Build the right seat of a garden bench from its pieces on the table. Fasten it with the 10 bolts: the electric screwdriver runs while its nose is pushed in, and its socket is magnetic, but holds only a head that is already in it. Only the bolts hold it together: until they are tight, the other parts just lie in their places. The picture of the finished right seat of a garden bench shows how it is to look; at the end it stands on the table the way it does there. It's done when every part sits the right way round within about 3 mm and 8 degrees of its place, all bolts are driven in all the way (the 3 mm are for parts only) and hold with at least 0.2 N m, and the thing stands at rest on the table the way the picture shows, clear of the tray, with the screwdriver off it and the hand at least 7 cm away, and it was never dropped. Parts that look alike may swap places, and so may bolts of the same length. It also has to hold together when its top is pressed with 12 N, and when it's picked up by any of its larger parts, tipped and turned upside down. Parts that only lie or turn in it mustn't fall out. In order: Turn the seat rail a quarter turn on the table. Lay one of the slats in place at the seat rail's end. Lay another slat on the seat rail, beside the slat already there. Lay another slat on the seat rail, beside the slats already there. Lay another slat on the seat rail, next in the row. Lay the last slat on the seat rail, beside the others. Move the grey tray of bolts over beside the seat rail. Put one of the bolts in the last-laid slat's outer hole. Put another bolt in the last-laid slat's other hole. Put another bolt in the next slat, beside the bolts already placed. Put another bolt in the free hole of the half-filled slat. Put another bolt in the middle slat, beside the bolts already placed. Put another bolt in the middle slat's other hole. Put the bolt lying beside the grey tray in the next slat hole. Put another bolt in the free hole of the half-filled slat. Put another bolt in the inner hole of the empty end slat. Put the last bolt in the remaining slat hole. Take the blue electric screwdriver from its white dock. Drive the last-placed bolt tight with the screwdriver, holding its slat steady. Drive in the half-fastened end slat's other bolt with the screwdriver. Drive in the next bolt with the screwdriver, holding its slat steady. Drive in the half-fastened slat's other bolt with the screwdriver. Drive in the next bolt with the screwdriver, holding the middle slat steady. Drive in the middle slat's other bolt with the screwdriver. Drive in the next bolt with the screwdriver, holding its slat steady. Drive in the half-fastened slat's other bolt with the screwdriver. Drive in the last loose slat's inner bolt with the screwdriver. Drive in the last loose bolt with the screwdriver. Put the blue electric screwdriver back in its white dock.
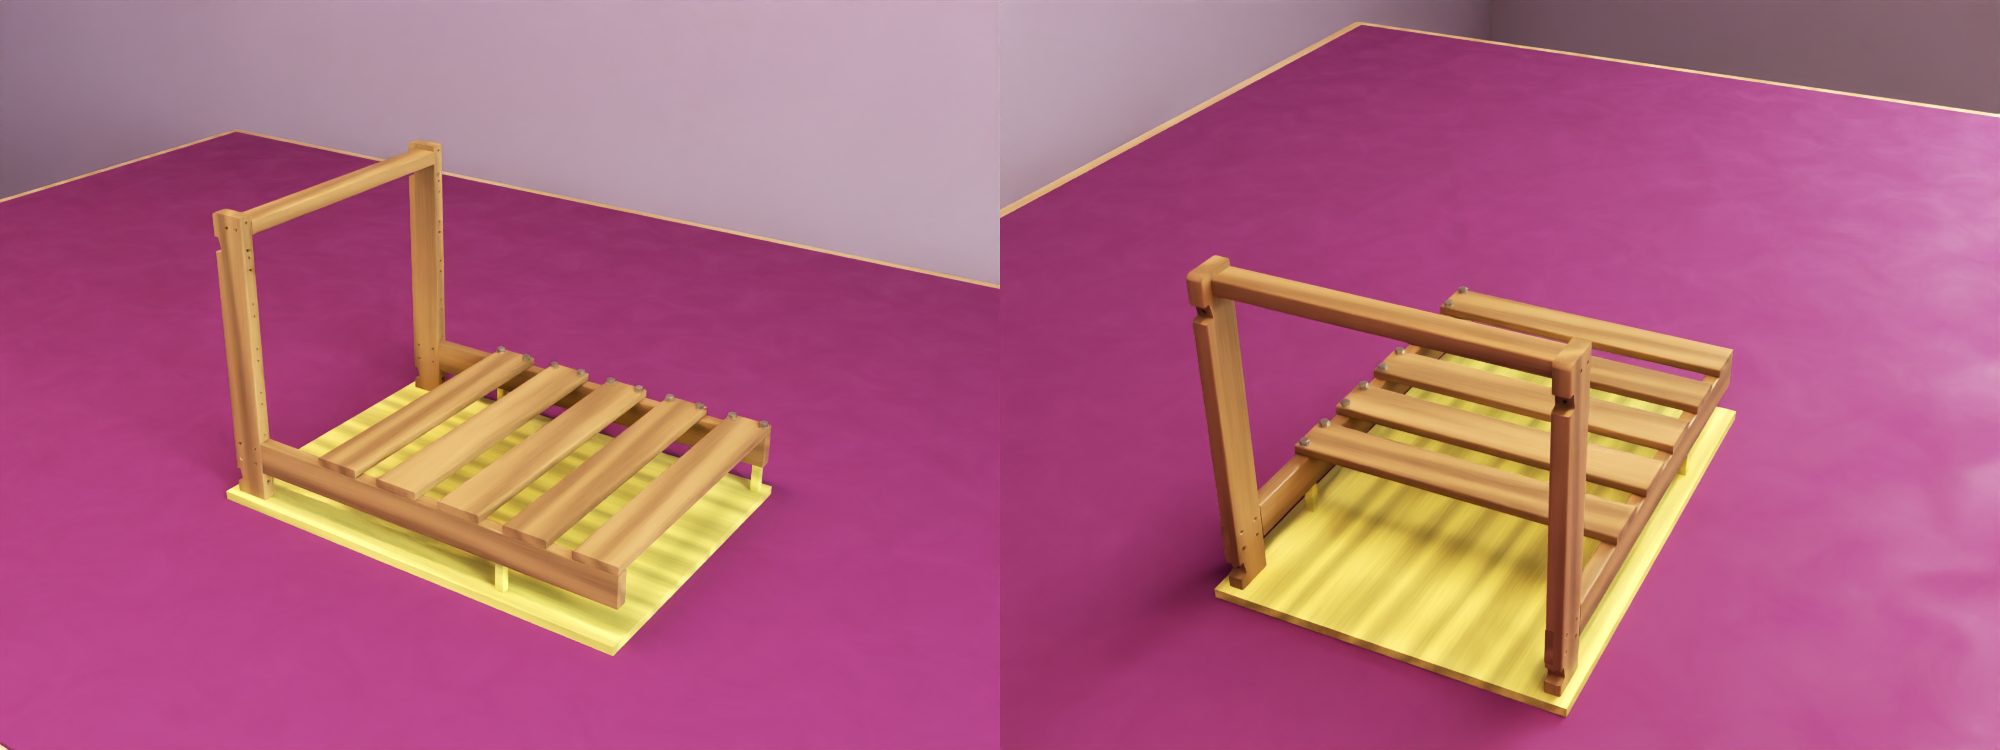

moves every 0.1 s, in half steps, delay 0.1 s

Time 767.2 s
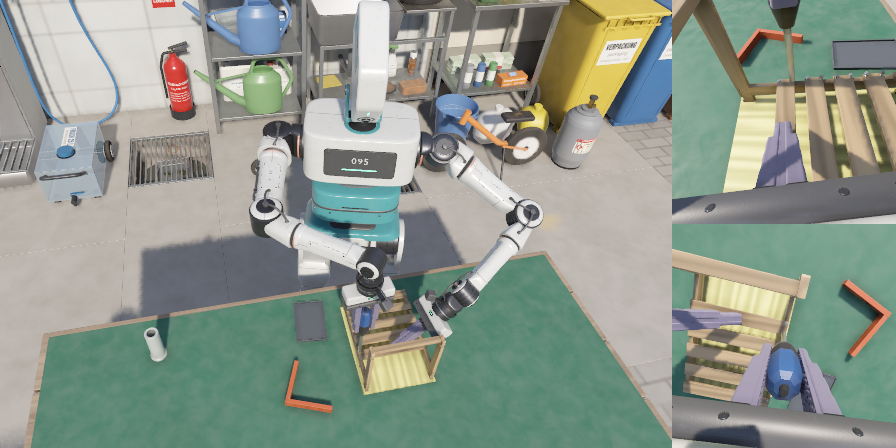C545 R532805454499600500404499473034e467739489 L557836455431568476466499594000e651763523

hold
hold
hold
hold
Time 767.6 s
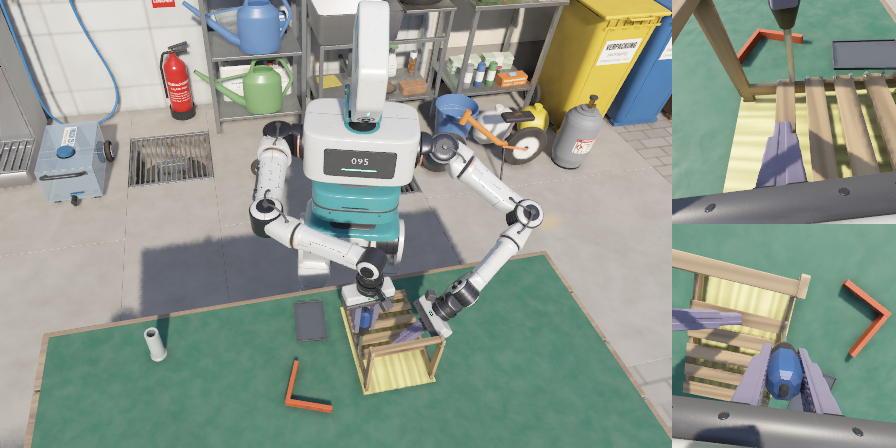C545 R532806454499600500404499473034e467739489 L557836455431568476466499594000e651763523

hold
hold
hold
hold
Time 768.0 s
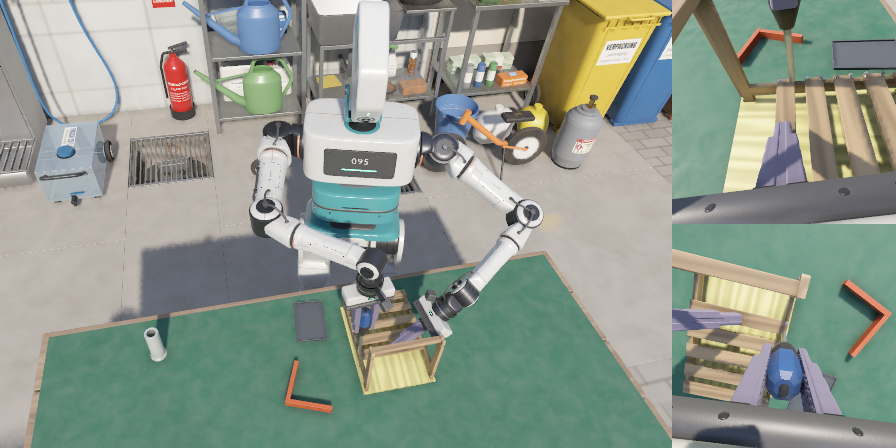C545 R532806454499600500404499473034e467739489 L557836455431568476466499594000e651763523

hold
hold
hold
hold
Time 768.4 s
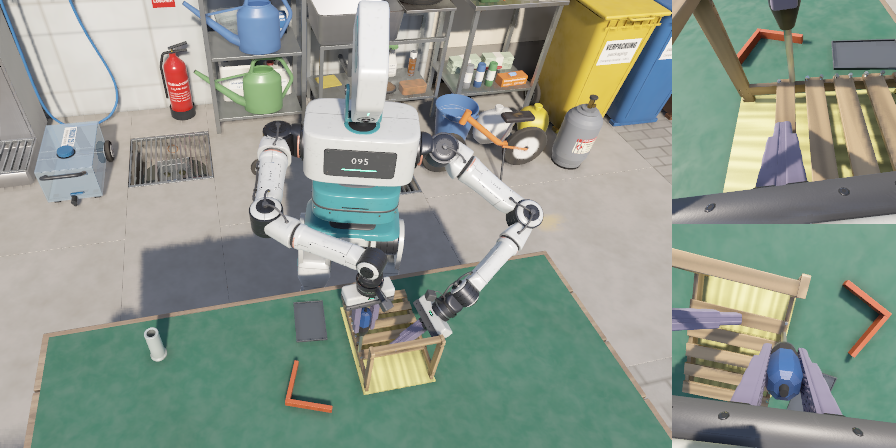C545 R532806454499600500404499473034e467739489 L557836455431568476466499594000e651763523

hold
hold
hold
hold
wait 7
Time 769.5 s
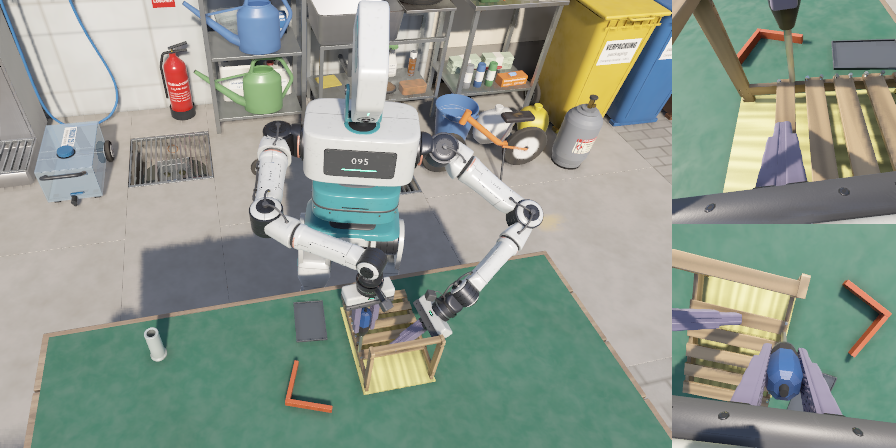C545 R532806454499600500404499473034e467739489 L557836455431568476466499594000e651763523

hold
hold
hold
hold
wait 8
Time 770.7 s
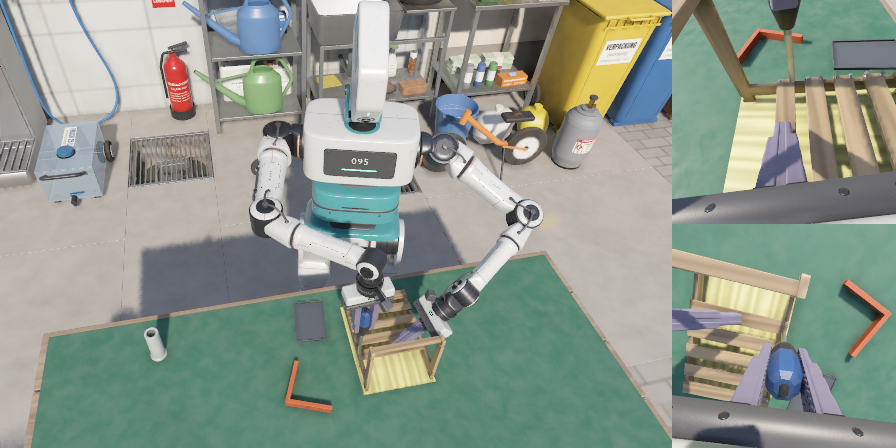C545 R532806454499600500404499473034e467739489 L557836455431568476466499594000e651763523

hold
hold
hold
hold
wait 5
